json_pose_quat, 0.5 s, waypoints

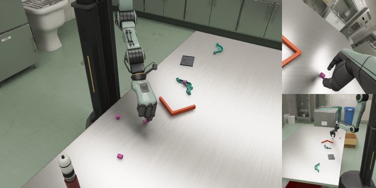R 389 -432 809, -9 -9 -99, 75 -66 -1, 18, tips 19 30 149, 20 82 150, 8 53 89, -14 48 79. Base. Camera 694 -1130 1542, -33 71 -63, 91 41 -1
{"arm": {"position": [0.389, -0.432, 0.809], "rotation": [0.024, 0.909, 0.412, -0.060], "gripper": 0.018, "thumb": [0.019, 0.030, 0.149], "index": [0.020, 0.082, 0.150], "middle": [0.008, 0.053, 0.089], "ring": [-0.014, 0.048, 0.079]}, "base": [0.000, 0.000, 0.000]}

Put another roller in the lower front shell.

{"arm": {"position": [0.392, -0.426, 0.813], "rotation": [0.153, 0.852, 0.398, -0.305], "thumb": [0.020, 0.030, 0.149], "index": [0.021, 0.082, 0.150], "middle": [0.008, 0.053, 0.090], "ring": [-0.014, 0.049, 0.079]}}
